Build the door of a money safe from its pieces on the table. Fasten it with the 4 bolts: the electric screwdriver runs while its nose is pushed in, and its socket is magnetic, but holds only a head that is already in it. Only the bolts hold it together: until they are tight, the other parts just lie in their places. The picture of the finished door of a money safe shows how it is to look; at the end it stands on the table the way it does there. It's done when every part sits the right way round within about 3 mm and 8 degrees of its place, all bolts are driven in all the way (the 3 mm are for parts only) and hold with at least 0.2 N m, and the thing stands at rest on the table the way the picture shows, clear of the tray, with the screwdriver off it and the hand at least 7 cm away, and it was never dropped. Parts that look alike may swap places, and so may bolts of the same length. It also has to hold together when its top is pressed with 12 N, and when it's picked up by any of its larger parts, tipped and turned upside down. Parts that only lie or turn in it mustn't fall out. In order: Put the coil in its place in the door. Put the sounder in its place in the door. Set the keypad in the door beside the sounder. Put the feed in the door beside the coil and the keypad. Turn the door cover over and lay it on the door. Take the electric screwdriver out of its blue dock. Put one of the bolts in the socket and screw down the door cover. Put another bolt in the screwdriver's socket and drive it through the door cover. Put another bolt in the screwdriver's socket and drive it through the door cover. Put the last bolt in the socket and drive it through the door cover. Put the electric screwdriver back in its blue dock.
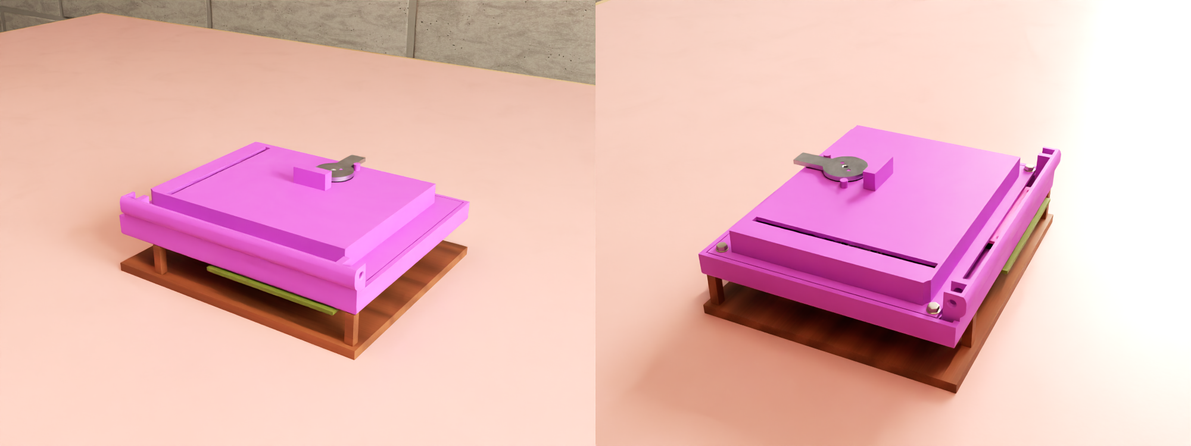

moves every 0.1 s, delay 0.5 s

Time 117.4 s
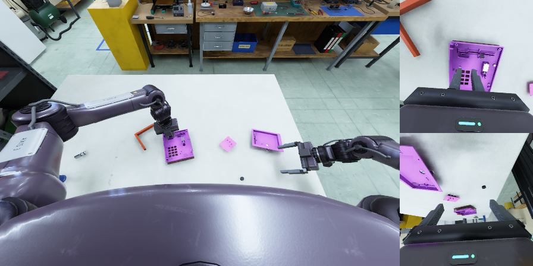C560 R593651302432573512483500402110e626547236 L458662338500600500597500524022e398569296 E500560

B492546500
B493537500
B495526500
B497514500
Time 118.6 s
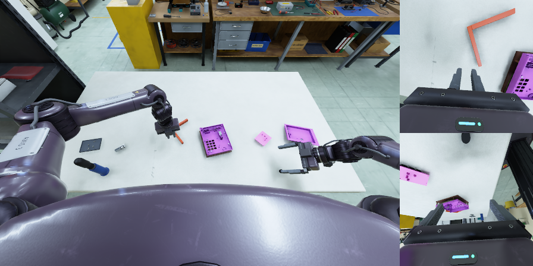C560 R594652302432573512483500402110e629547236 L459662338500600500597500524022e402569297 E500560

hold
hold
hold
hold
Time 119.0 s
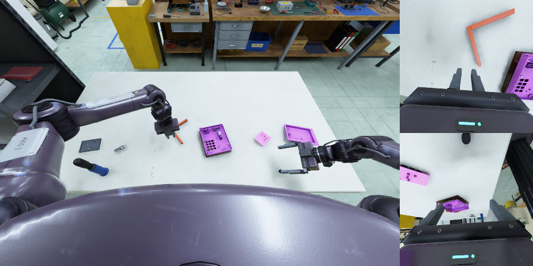C560 R594651302432573512483500402110e630547236 L459662338500600500597500524022e403569297 E500560

hold
hold
hold
hold
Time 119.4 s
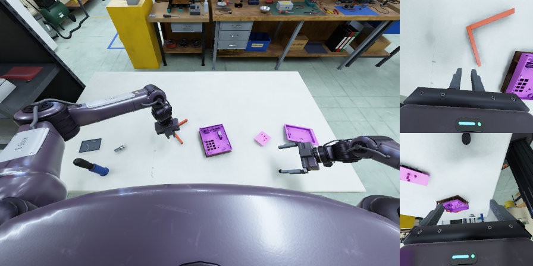C560 R594652302432573512483500402110e629547236 L459662338500600500597500524022e402569297 E500560

hold
hold
hold
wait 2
R499500499500500500460 L498500499500500500515
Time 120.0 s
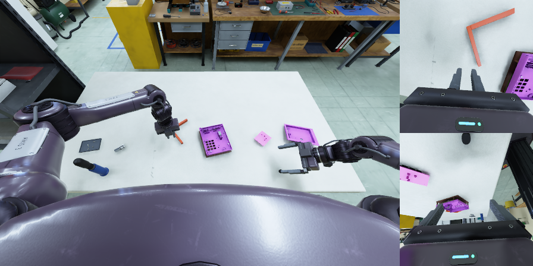C560 R594652302432573512483500402110e630547236 L459662338500600500597500524022e402569297 E500560

R499504499500500500460 L494500498500502500500
R499510499500500500460 L488500497500506499500
R500520499500500500460 L477501497499511499500
R500528498500500500460 L467502497499514499500
R500534499500500500460 L461503496499517498500
R500536499501500500462 L456504494498520497500
R500534499 L453504494498521497500
R500529498500500499500 L452503494499522498500
